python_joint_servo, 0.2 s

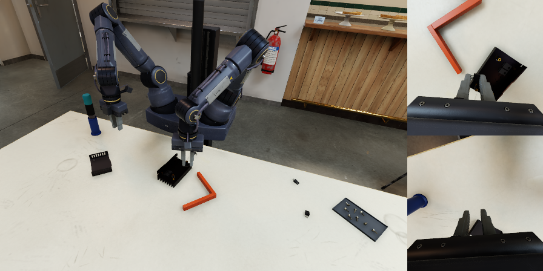R joints 20 23 34 113 -38 59 -135, 402 -198 873, 0 0 -100, 17 99 0, 22. L joints 2 34 15 101 -35 56 -130, 467 161 841, 0 1 -100, 28 -96 -1, 18. Torso joints 430. Base. Camera 1065 396 1420, -78 -24 -57, -33 94 6
right.servo_j([0.356, 0.393, 0.586, 1.974, -0.667, 1.023, -2.358])
right.gripper.move(0.022)
left.servo_j([0.026, 0.600, 0.263, 1.756, -0.618, 0.976, -2.260])
left.gripper.move(0.018)
torso.move(0.430)
base.move(0.000, 0.000, 0.000)

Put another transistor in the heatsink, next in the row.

right.servo_j([0.356, 0.394, 0.586, 1.973, -0.666, 1.024, -2.358])
left.servo_j([-0.004, 0.655, 0.331, 1.726, -0.661, 1.007, -2.441])
left.gripper.move(0.014)
